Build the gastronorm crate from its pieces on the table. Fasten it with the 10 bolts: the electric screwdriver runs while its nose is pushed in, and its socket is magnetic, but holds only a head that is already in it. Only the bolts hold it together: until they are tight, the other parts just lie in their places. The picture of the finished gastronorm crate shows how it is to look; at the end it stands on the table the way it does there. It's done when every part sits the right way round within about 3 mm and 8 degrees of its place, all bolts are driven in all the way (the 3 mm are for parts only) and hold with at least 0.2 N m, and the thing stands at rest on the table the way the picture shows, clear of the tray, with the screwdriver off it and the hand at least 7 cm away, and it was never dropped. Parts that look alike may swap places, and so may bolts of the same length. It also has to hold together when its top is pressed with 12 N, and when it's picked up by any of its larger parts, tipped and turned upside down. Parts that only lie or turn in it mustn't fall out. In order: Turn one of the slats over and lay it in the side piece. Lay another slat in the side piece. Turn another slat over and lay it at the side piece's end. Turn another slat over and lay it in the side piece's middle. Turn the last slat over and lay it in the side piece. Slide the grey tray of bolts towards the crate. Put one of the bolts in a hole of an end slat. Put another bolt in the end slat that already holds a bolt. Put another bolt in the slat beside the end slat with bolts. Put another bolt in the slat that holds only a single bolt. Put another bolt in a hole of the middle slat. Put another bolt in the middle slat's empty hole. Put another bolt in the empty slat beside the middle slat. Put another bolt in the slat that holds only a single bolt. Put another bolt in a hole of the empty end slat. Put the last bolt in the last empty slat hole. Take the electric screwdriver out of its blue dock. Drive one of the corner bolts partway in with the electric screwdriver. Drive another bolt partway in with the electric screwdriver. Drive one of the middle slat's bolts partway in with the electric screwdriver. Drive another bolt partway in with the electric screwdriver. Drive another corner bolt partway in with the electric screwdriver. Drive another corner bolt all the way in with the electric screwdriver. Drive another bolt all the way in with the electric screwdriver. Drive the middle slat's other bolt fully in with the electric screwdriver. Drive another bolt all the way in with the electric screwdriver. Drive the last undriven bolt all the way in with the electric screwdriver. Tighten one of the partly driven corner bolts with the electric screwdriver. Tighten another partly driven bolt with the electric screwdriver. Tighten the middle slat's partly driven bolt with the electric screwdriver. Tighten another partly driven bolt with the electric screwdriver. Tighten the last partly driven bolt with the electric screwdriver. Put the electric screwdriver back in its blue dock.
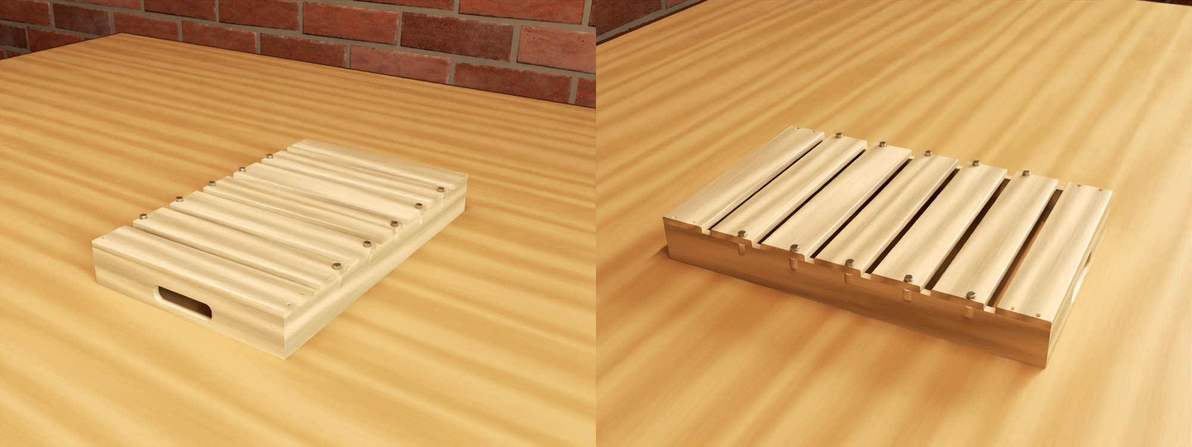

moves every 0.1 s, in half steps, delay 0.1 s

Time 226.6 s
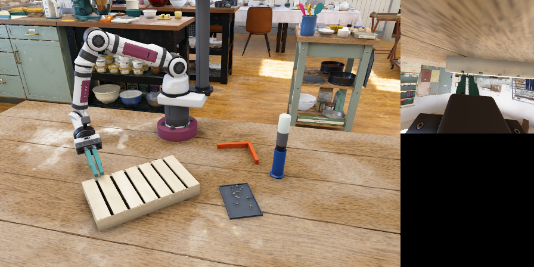C528 R420637443547538420586501551006

hold
R501502503
R499502502
R500502500
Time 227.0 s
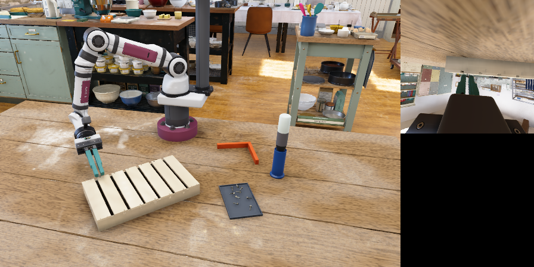C528 R420637444546538420586502551006

hold
R503502499
hold
R502502501
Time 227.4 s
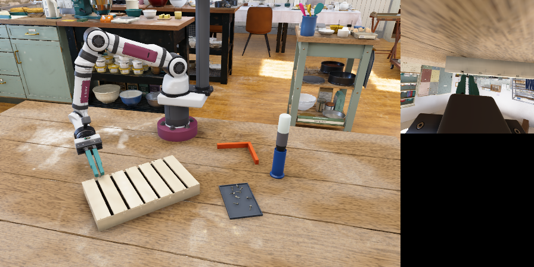C528 R420637444546538420586501551006

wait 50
R502502501500500500515
R502502501500500500506
hold
hold
R500498500502498501500
